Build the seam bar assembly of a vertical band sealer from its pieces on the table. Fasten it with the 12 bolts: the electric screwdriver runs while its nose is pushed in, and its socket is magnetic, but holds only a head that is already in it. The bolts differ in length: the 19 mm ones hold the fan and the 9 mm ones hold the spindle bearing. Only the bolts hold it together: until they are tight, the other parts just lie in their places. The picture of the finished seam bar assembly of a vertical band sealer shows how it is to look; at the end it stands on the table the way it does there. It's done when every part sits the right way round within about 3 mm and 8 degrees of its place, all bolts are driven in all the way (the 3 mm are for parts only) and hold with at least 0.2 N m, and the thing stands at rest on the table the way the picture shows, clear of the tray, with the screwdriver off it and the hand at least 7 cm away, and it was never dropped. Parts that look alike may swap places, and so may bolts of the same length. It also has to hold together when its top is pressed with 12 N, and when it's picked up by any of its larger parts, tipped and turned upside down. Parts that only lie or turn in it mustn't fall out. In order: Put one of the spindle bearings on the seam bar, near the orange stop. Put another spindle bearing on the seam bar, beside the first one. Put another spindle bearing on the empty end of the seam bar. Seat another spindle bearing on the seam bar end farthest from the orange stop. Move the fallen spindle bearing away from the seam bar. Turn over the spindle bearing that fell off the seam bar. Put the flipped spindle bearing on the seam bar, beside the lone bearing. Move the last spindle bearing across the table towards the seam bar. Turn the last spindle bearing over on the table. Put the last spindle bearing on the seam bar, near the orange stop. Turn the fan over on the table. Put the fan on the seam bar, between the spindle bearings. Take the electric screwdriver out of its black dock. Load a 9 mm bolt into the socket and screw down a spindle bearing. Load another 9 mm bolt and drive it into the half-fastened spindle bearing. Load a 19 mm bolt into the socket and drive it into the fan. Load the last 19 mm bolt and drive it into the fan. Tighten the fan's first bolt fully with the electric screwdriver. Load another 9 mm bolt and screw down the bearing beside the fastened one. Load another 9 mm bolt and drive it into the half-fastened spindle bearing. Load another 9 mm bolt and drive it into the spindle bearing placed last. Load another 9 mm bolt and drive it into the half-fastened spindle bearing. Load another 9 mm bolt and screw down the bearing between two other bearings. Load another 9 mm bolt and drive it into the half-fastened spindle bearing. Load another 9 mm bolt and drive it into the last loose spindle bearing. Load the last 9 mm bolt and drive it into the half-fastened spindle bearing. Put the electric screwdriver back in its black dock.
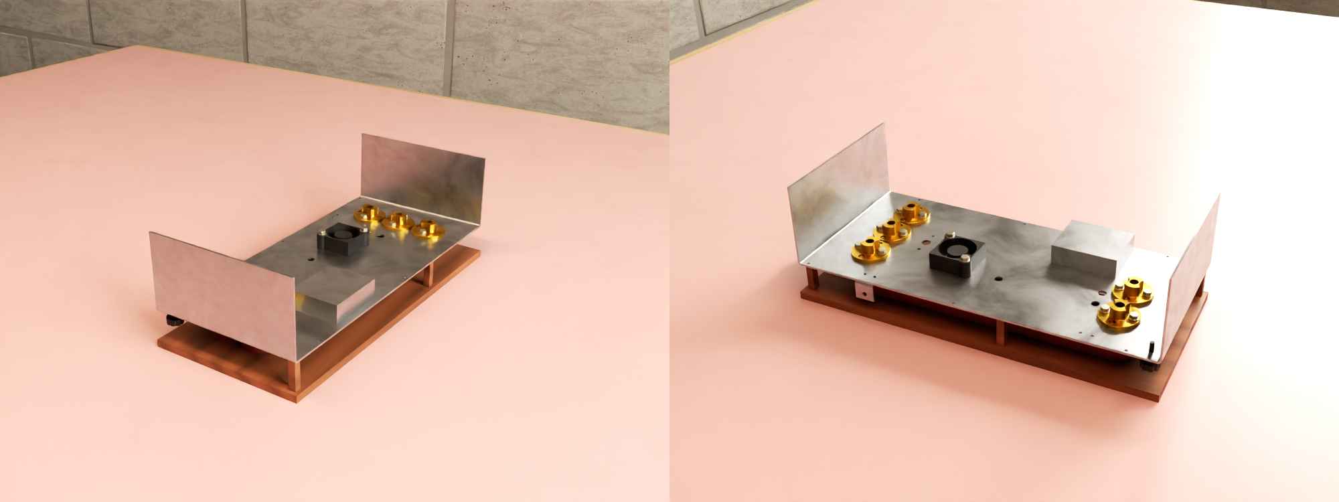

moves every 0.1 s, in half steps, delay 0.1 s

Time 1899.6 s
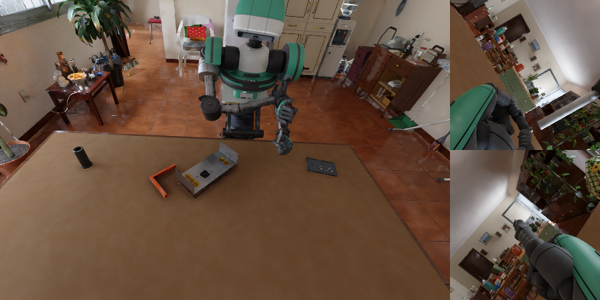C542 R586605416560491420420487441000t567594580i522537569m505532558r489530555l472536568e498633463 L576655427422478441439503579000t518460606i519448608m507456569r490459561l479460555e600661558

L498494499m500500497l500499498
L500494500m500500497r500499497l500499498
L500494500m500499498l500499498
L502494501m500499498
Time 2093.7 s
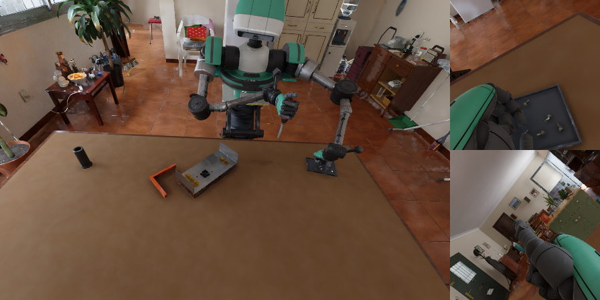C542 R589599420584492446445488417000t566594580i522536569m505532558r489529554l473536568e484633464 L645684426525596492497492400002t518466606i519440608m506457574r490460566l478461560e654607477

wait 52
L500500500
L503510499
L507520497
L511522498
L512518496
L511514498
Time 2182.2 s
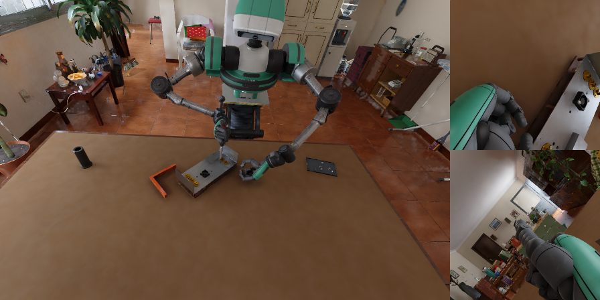C542 R525634417573491432431487429000t566594580i521536569m505532558r489529554l473536568e432627497 L535677410415525546514426566002t518465606i519441608m506456574r490459566l479461560e632613463

Le504552522
Le501554524
Le496554524
Le493554524
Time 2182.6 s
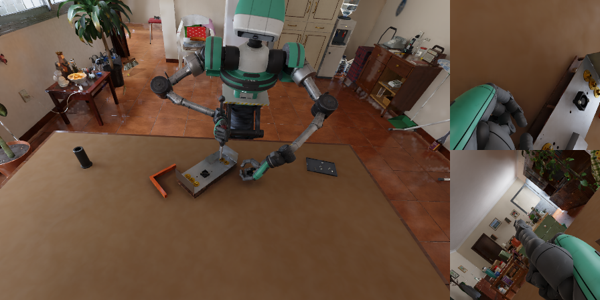C542 R525634417573491432431487429000t566594580i521536569m505532558r489529554l473536568e432627497 L535677410415525546514426566002t518465606i519441608m506456574r490459566l479461560e633623467

Le488556526
Le482556527
Le477554528
Le471554529
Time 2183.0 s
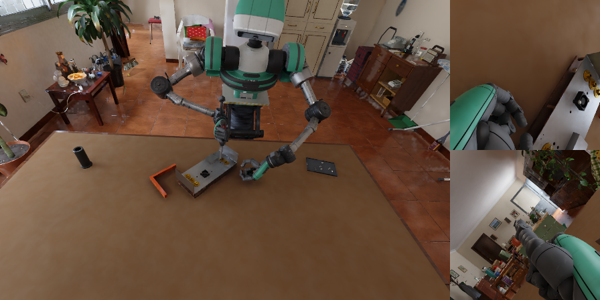C542 R525634417573491432431487429000t566594580i521536569m505532558r489529554l473536568e432627497 L535677410415525546514426566002t518465606i519441608m506456574r490459566l479461560e631634473

Le464552529
Le460550528
Le455548528
Le455542525
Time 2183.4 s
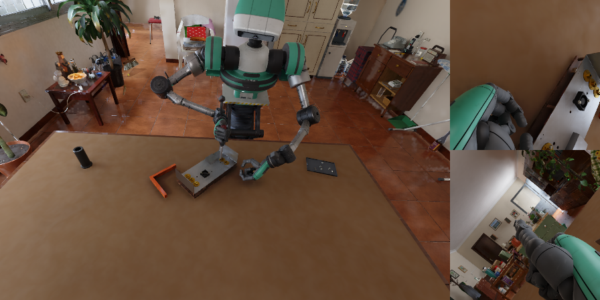C542 R525634417573491432431487429000t566594580i521536569m505532558r489529554l473536568e432627497 L535677410415525546514426566002t518465606i519441608m506456574r490459566l479461560e624644478

hold
hold
hold
hold
hold
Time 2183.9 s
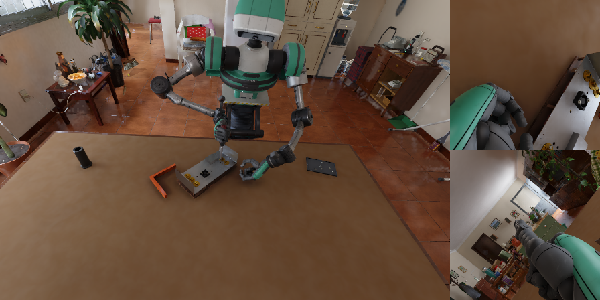C542 R525634417573491432431487429000t566594580i521536569m505532558r489529554l473536568e432627497 L535677410415525546514426566002t518465606i519441608m506456574r490459566l479461560e618649482

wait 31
L502498501t500502500i500499500e495504504
R502488501 L522498507494492498500
R502474501 L548496518488482497500t500501500
R502460501e493482493 L573494524482472495500
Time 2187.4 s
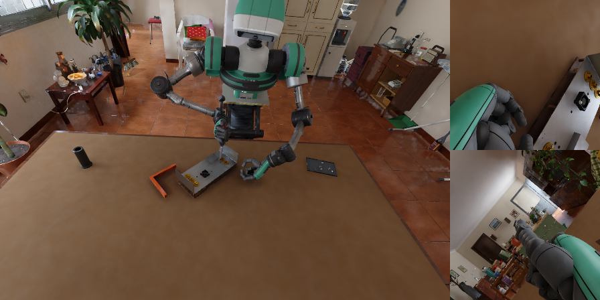C542 R525634416573491432431487428000t566594580i521536569m505532558r489529554l473536568e432627497 L536677411414526544513427567003t518466606i519440608m506456574r490459566l479461560e619650483

R502454501 L580492527479470496500
R504454501 L583492526479468496500
R512456501500498500500 L585492528480468494500e571500588
R531460501500496500500 L592492532482468491500
